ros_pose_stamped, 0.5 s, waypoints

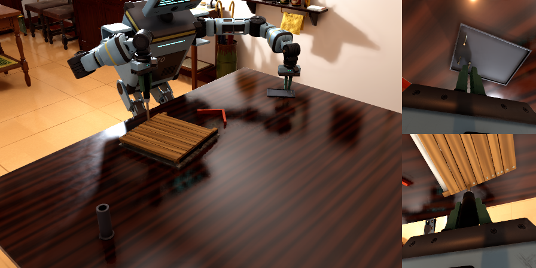R 476 -336 208, 1 -1 -100, 17 -99 1, 29. L 583 472 26, 0 0 -100, -65 -76 0, 8. Base. Camera 1921 -1150 920, -69 53 -50, 61 79 0
right_pose: {position: {x: 0.4756, y: -0.3364, z: 0.2082}, orientation: {x: 0.996, y: 0.085, z: 0.005, w: 0.003}}
right_gripper: {position: 0.0292}
left_pose: {position: {x: 0.5829, y: 0.4722, z: 0.0260}, orientation: {x: 0.939, y: -0.345, z: -0.001, w: 0.001}}
left_gripper: {position: 0.0076}
base: {forward: 0.0000, left: 0.0000, turn_left: 0.000}

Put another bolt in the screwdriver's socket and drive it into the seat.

right_pose: {position: {x: 0.4758, y: -0.3369, z: 0.2029}, orientation: {x: 0.996, y: 0.086, z: 0.004, w: 0.002}}
right_gripper: {position: 0.0000}
left_pose: {position: {x: 0.5848, y: 0.4718, z: 0.0178}, orientation: {x: 0.937, y: -0.349, z: -0.001, w: 0.001}}
left_gripper: {position: 0.0088}
base: {forward: 0.0000, left: 0.0001, turn_left: 0.000}
